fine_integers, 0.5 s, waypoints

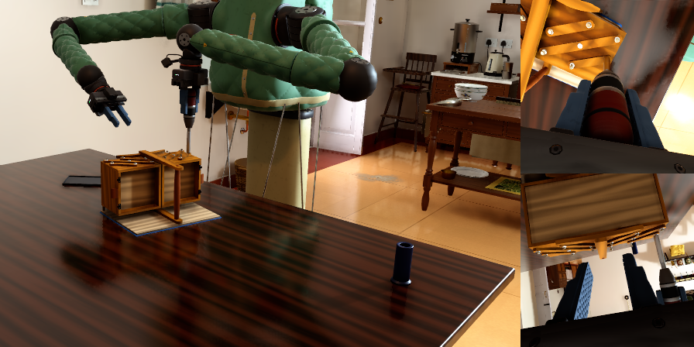R 673 -45 237, 8 83 -56, -99 10 0, 33. L 591 165 300, 1 -1 -100, -100 0 -1, 35. Camera 1955 1449 631, -78 -57 -27, -60 80 5
67334,-4544,23742,-15326,16960,8171,3342,59091,16536,29988,22204,-22193,148,3525

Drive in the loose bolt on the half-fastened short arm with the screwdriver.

67335,-4527,23745,-15333,16966,8166,3342,63131,18820,32509,22210,-22207,56,2538
